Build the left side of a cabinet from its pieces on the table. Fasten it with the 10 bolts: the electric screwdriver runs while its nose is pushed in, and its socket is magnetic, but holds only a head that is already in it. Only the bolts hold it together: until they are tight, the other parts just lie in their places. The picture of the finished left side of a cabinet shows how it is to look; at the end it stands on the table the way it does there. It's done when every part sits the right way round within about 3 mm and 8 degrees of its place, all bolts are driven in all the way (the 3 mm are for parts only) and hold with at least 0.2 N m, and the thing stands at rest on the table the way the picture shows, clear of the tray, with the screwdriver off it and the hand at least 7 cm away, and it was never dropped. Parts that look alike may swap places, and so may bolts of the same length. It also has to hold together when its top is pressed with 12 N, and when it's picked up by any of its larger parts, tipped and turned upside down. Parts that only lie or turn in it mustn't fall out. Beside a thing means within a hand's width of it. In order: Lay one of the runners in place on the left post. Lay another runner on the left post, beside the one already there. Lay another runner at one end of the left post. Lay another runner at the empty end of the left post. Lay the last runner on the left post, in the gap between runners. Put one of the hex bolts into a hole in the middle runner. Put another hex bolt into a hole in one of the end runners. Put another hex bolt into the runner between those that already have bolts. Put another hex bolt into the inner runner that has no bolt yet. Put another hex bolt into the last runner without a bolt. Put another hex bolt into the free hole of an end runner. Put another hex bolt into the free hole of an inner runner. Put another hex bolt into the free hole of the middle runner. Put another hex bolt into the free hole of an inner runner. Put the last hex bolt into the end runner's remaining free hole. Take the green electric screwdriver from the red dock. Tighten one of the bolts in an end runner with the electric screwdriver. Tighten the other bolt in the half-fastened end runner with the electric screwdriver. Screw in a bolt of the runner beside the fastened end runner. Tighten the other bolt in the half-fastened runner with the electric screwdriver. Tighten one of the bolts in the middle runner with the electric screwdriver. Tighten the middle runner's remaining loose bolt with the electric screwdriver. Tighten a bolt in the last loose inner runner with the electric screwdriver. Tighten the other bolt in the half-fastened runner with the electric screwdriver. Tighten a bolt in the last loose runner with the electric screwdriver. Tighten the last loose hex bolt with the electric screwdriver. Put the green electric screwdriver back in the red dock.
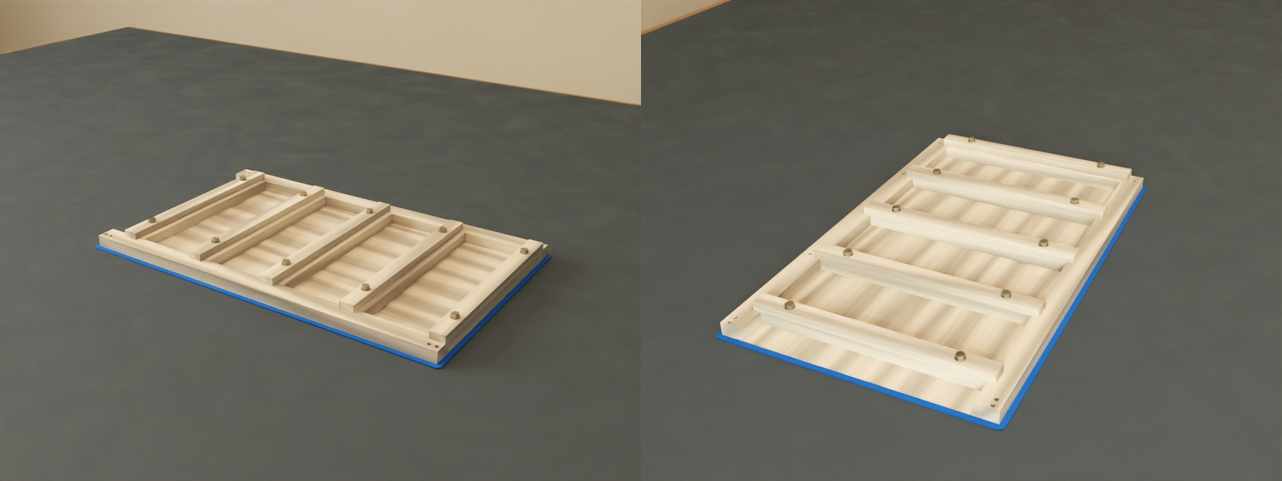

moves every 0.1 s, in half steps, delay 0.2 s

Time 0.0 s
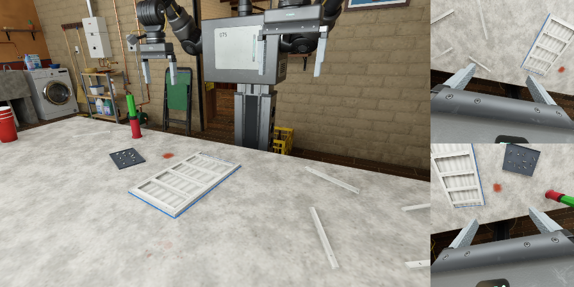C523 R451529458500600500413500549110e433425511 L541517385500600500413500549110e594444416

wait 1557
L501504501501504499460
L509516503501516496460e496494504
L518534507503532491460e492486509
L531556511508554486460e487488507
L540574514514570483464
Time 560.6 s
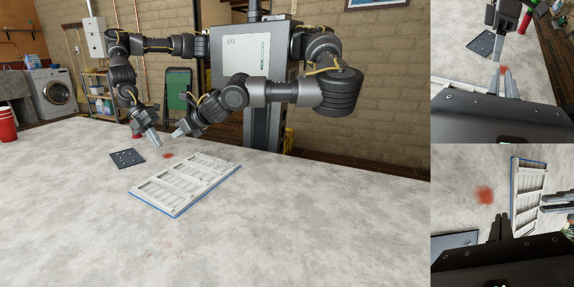C523 R448582440552578465576439476002e396495517 L463570436432556546556500583011e572527390

R528490494436436519500
R528490494434438522500
R528488494434442522500
R530490496435446520500
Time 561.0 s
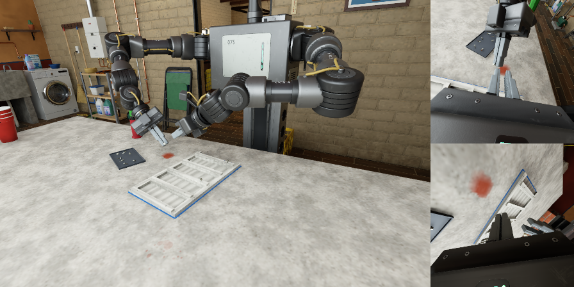C523 R454580439560569460580452537002e395499520 L463570436432556546556500583011e572528390

R524492496446456517500
R517494497459468513500e499518504
R513496499475480509500
hold
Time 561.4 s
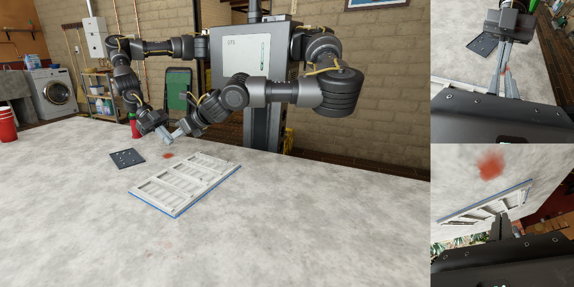C523 R459578438567560455562488577002e395501520 L463570436432556546556500583011e572527390

hold
hold
hold
hold
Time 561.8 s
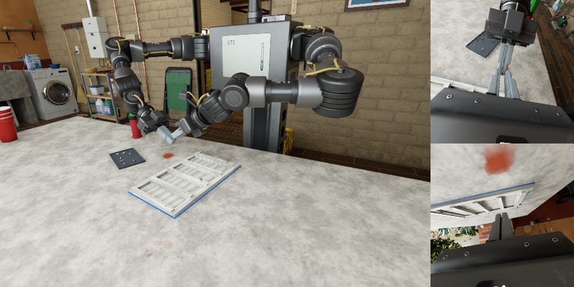C523 R461578438568557455555500583002e395503521 L463570436432556546556500583011e572528390

hold
L500500500
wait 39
L499502501
L496506504501500501500
L492508509
L490510510501500501500
L492510509
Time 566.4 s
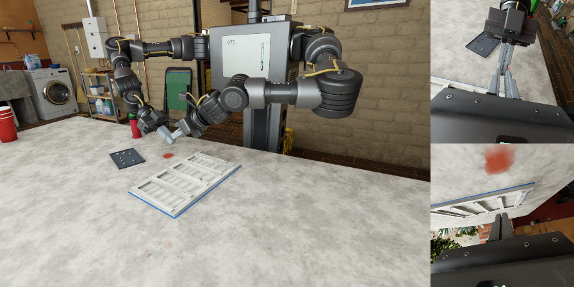C523 R461578438568557455555499583002e395503521 L463571437431556547556500583011e571528390

L493508507
L494504503
hold
hold
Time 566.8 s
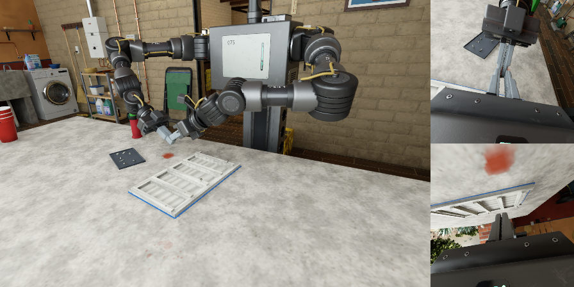C523 R461578438568557455555499583002e395503521 L461573438431555547556500583011e570530391

hold
L501500501500500500489
hold
hold
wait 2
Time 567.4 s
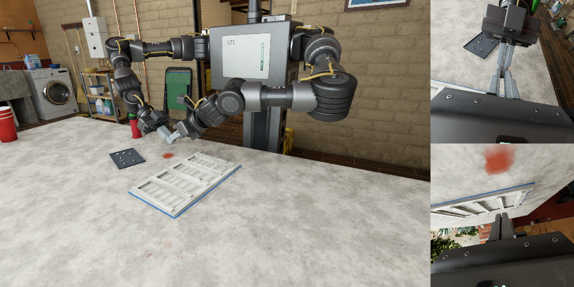C523 R461578438568557455555499583002e395503521 L461573438431555547556500583006e569530391

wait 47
R499500499499500501514
R499500499499500501507
hold
hold
R500498503 L501498499
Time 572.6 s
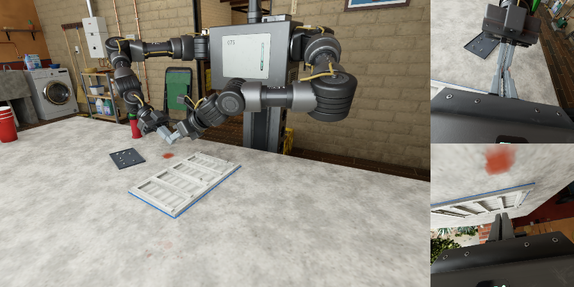C523 R460578437568558455555500583007e395503521 L461573438431555547556500583006e569530391

R493494507 L504496496
R483490509503502503500 L510496490499500499500
R468492513510502510500 L525502480494500494500
R453500513518504518500 L544508467491500489500
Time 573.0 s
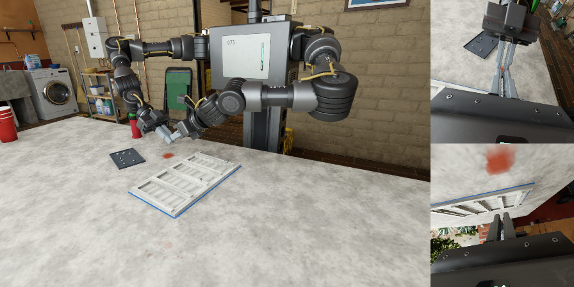C523 R460577438568558455555500583007e395502521 L461573438431555547556500583006e570530391

R439514507528506528500 L563518456487500482500e534460483
R432524503534508537500e518456462 L575522447484500476500
R425528499538510544500 L580526442484500473500
R425530499540512545500e534464435 L579526443483500472500
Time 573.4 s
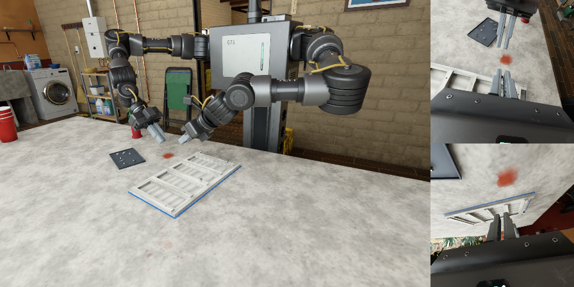C523 R449578440557573462558496581007e395495521 L471575431436564543556501583006e575526388

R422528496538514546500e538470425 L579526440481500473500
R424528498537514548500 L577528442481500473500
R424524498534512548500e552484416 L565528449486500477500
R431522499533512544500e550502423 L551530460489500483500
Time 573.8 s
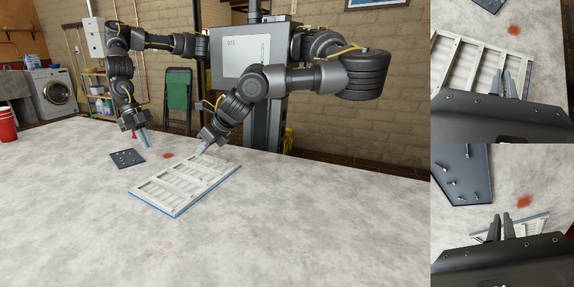C523 R434584440530593480566495575007e401488510 L487580419449579534556500583006e581517386

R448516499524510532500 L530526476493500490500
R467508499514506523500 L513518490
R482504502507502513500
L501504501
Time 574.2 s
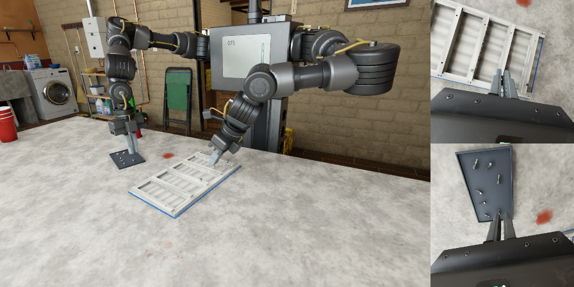C523 R422587440504600498573499569007e409487495 L495586412458586528556500583006e585514385

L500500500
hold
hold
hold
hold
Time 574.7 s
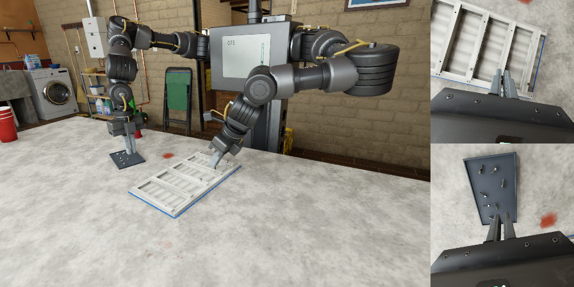C523 R420588440500600500573500568007e412487493 L496587412458586528556501583006e585515385

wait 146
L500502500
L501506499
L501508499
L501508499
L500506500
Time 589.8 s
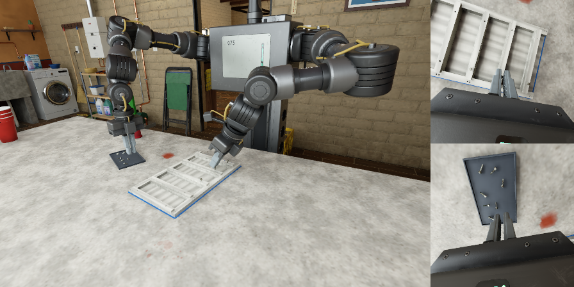C523 R420588440500600500573500568007e412487493 L496588412458586528556501583006e585515385

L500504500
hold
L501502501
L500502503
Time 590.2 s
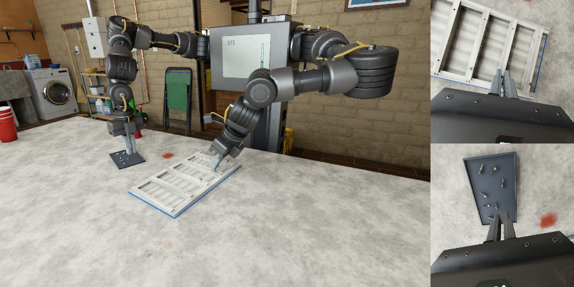C523 R420588440500600500573500568007e412487493 L496589411458586528556501583006e585516385

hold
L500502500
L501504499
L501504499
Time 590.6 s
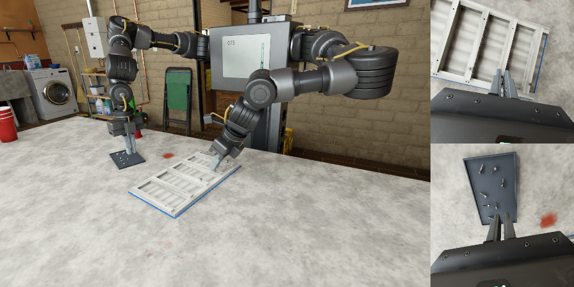C523 R420588440500600500573500568007e412487493 L496589412458586528556501583006e585516385

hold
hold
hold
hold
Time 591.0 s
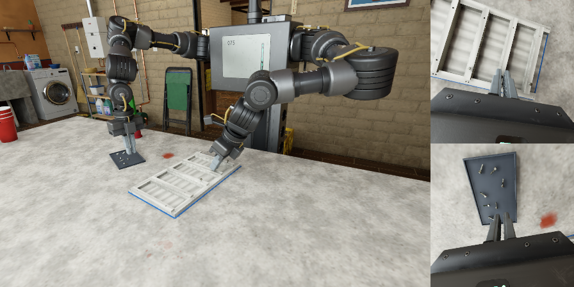C523 R420588440500600500573500568007e412487493 L496590411458586528556501583006e585517385

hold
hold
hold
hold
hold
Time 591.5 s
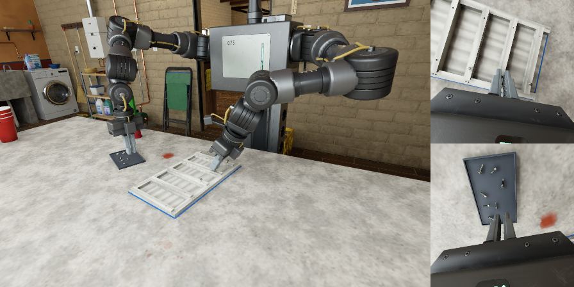C523 R420588440500600500573500568007e412487493 L496590411458586528556501583006e585517385

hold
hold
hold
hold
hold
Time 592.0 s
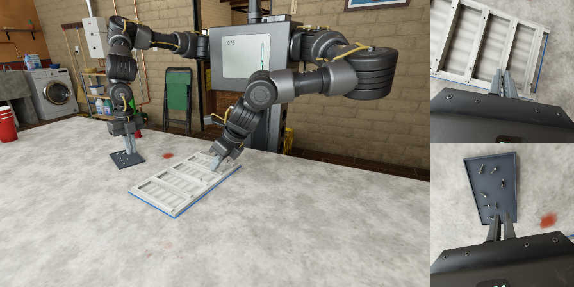C523 R420588440500600500573500568007e412487493 L496590411458586528556501583006e585517385

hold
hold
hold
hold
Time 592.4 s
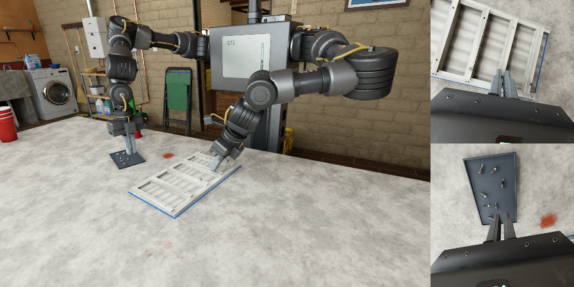C523 R420588440500600500573500568007e412487493 L496590411458586528556501583006e585517385

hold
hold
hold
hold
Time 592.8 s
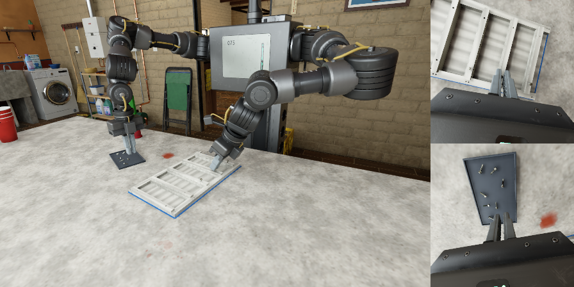C523 R420588440500600500573500568007e412487493 L496590411458586528556501583006e585517385

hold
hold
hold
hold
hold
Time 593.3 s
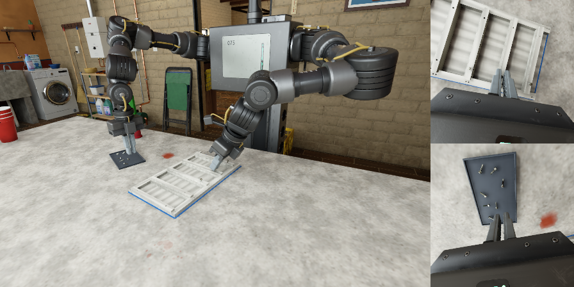C523 R420588440500600500573500568007e412487493 L496590411458586528556501583006e585517385

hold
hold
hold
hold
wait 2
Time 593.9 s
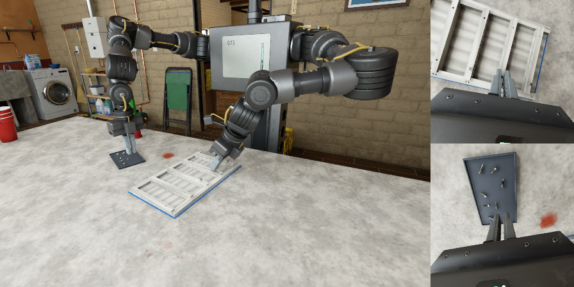C523 R420588440500600500573500568007e412487493 L496590411458586528556501583006e585517385

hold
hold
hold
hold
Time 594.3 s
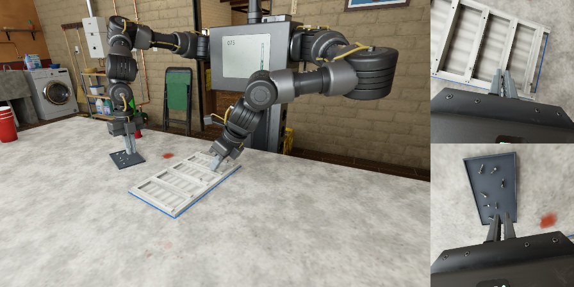C523 R420588440500600500573500568007e412487493 L496590411458586528556501583006e585517385

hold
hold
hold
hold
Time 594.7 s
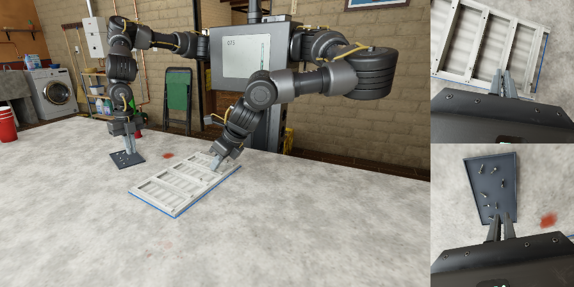C523 R420588440500600500573500568007e412487493 L496590411458586528556501583006e585517385

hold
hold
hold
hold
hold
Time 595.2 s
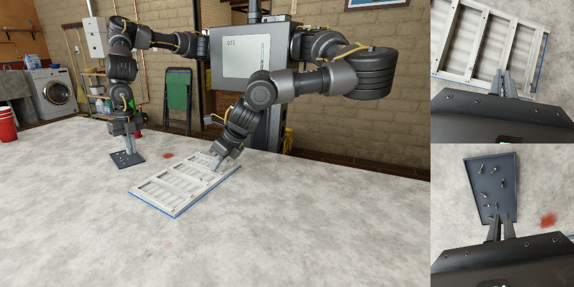C523 R420588440500600500573500568007e412487493 L496590411458586528556501583006e585517385

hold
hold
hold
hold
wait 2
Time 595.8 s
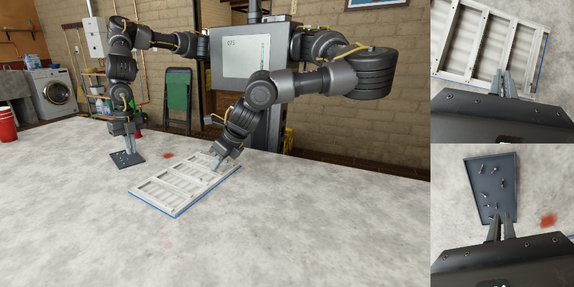C523 R420588440500600500573500568007e412487493 L496590411458586528556501583006e585517385

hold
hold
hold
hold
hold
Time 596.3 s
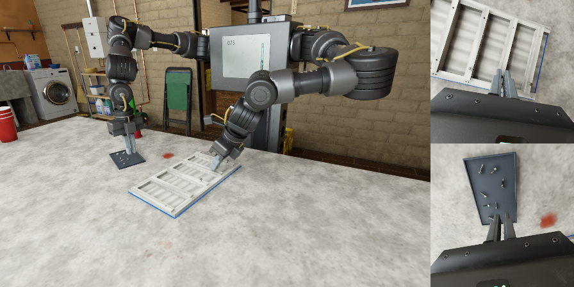C523 R420588440500600500573500568007e412487493 L496590411458586528556501583006e585517385

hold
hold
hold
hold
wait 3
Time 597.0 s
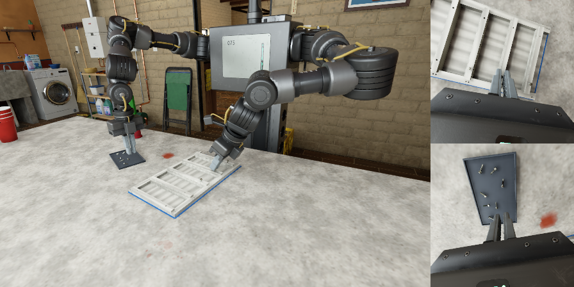C523 R420588440500600500573500568007e412487493 L496590411458586528556501583006e585517385

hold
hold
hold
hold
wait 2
